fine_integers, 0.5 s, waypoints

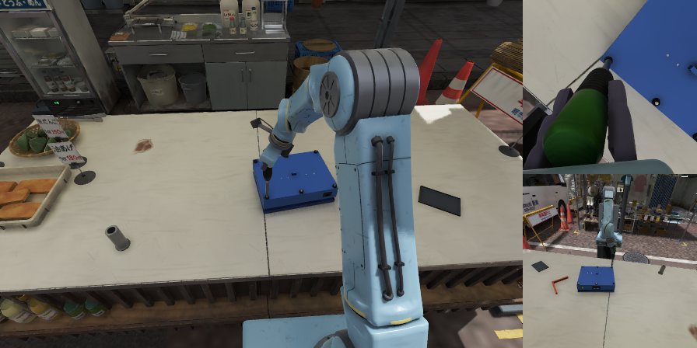R 604 122 263, 18 30 -94, 87 -49 1, 31. Base. Camera 20 180 802, 69 -4 -72, -6 -100 0
60394,12188,26264,-25321,-14893,-4566,3064,0,0,0

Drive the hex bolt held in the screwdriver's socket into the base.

60669,12735,26243,-22098,-18692,-3966,14,1,1,-1
